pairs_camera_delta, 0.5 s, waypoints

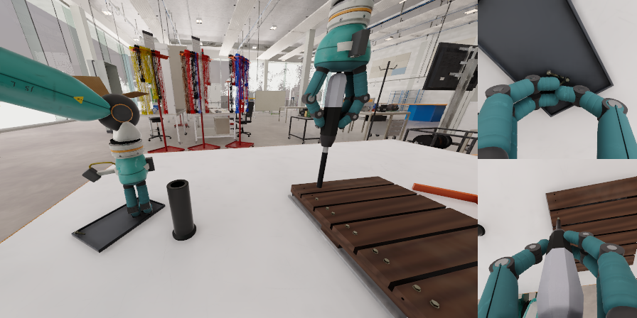R 179 -77 316, 1 93 36, 100 -3 7, 19, tips 0 -18 144, 12 16 146, -12 20 146. L -236 128 397, 2 94 34, -46 -29 84, 0, tips 0 6 128, 12 -6 129, -12 -5 129. Base. Head -4 20. Camera 257, 0 -94 -34

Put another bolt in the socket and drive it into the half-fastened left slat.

R: position x=+0 y=-1 z=+0 grip=-15 thumb thumb_x=+0 thumb_y=+28 thumb_z=-14 index index_x=+0 index_y=-21 index_z=-9 middle middle_x=+0 middle_y=-23 middle_z=-10 | L: position x=-1 y=-12 z=-5 rotation rx=-0.1 ry=+0.1 rz=+0.1 thumb thumb_x=+0 thumb_y=-3 thumb_z=-1 index index_x=+0 index_y=+4 index_z=-1 middle middle_x=+0 middle_y=+5 middle_z=-1 | base forward=+0 left=+0 turn_left=+0.0 | head pan=+0.1 tilt=+0.0
